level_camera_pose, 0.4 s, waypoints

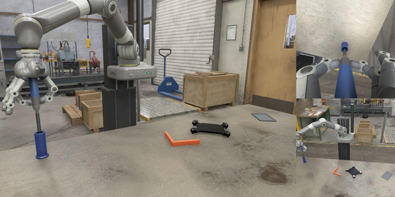R -430 205 801, -1 100 -2, -73 -2 -69, 22, tips 0 -26 157, 30 94 176, 0 20 160, -30 94 176. Base. Camera 426, 0 22 98, 100 0 0
R392551450499600498427498431022t500500500i500500500m500500500r500500500 B500500500

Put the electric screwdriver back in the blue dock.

R393563450499600498427498431008t500515492m500475486
